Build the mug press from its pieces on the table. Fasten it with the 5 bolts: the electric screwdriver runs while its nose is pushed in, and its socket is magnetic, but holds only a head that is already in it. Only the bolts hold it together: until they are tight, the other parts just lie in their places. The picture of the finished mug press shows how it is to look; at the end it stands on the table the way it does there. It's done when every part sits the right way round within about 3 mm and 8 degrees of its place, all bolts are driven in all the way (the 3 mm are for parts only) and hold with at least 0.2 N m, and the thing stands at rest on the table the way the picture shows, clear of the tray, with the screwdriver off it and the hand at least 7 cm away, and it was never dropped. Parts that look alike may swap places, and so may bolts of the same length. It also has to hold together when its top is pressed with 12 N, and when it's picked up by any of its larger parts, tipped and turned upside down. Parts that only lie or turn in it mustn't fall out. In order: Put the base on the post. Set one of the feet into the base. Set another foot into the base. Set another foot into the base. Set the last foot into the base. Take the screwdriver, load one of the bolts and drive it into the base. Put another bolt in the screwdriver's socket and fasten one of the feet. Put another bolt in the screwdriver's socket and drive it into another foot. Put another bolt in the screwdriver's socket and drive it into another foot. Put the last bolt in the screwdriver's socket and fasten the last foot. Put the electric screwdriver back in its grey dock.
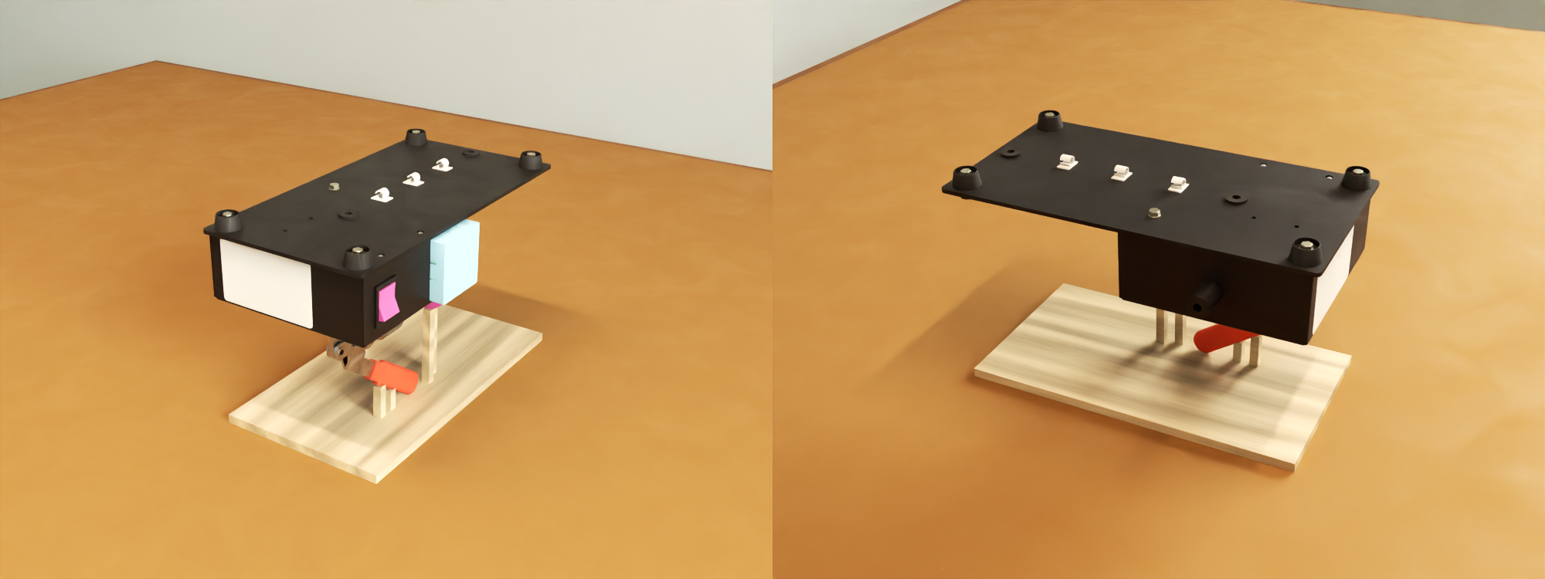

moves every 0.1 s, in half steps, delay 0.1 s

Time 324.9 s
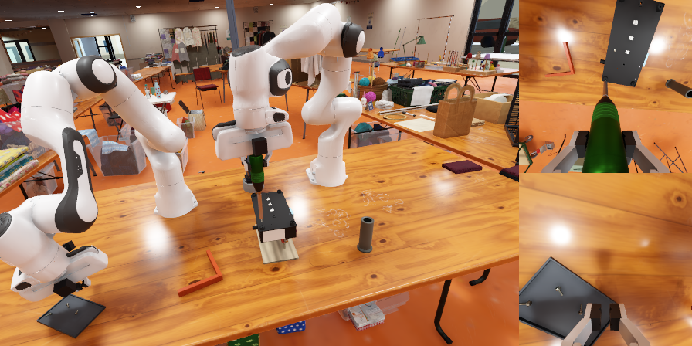C526 R367647392512595529590477538009e370518464 L496577422501600500594500534036e564505519

R460526478461464510500
R478518487471474506500
R491512493481484505500
hold
hold
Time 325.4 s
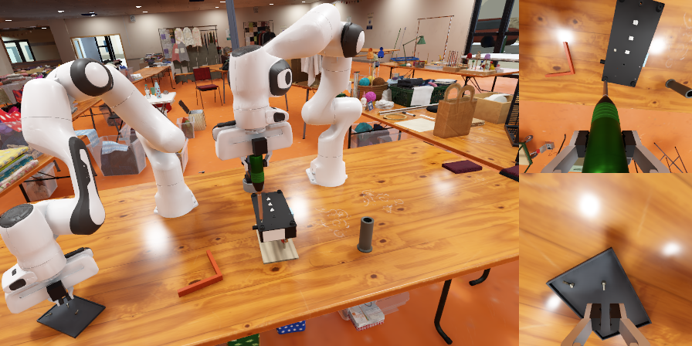C526 R358653386500600502576499565009e366519465 L496577422501600500594499534036e564505519

hold
hold
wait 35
L500502500
L500510500
L500516500
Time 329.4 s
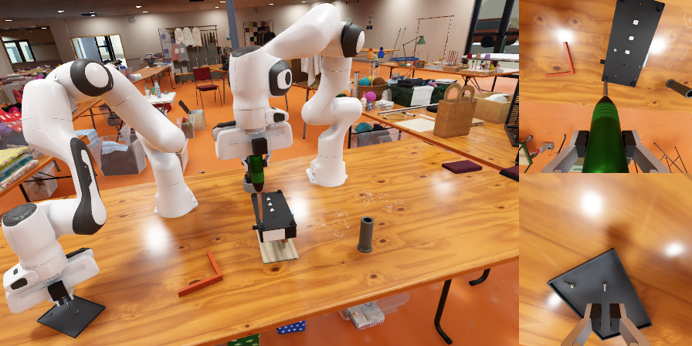C526 R358653386500600500576500566009e367519465 L496578422501600500594499534036e564505519

L500516500
L500512500
hold
hold
hold
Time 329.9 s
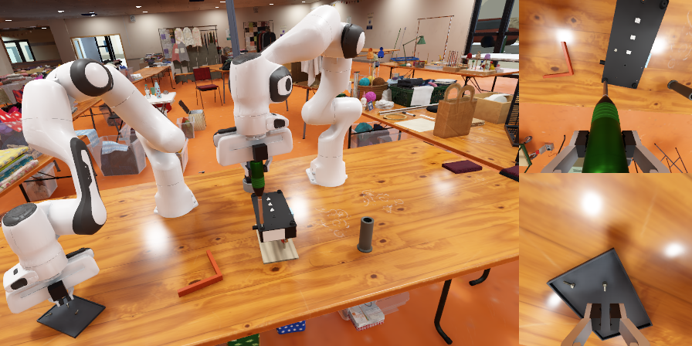C526 R358653386500600500576500566009e367519465 L496581422501600500594499534036e564505518

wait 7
L500500500
L500502500
L500504500
L500506500
L500506500
L498504500
